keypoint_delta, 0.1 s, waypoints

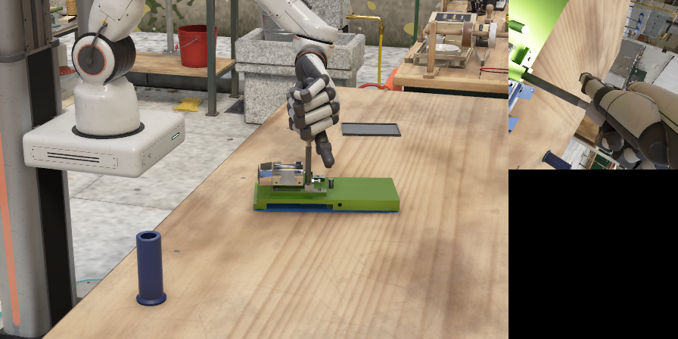R 45 485 1522, -70 38 -61, 70 15 -70, 0, tips 94 135 112, 31 52 95, 8 51 81, -16 50 77, -40 58 88. Base. Camera 1415, 0 34 94, 100 0 0

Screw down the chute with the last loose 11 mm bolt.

R501502520500484489500480489t497501501i500501497m500502498r499501497l500501499 B500499500
